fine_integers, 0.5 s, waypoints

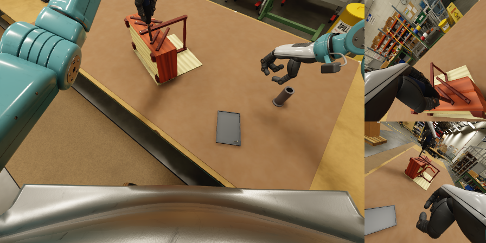R 488 -269 970, -8 12 -99, 82 57 1, 5, tips 18 33 107, 18 62 108, 7 43 74. L 715 134 1042, 8 7 -99, -88 47 -4, 23, tips 22 -16 124, 24 -56 126, 7 -53 125. Base. Camera 126 2 1353, 46 1 -89, 2 -100 0
48755,-26875,97003,-13963,-26735,-1064,460,1802,3283,10679,1782,6151,10829,662,4335,7391,71518,13420,104183,-15579,26062,209,2329,2152,-1647,12440,2388,-5641,12558,737,-5313,12481,0,0,0

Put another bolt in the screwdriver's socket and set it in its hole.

48920,-26898,96936,-13957,-26719,-1053,453,1859,3348,10590,1752,6161,10833,658,4332,7331,71705,13438,104078,-15578,26089,220,815,1846,-4903,11638,2071,-4185,11966,533,-4130,11873,7,4,-4
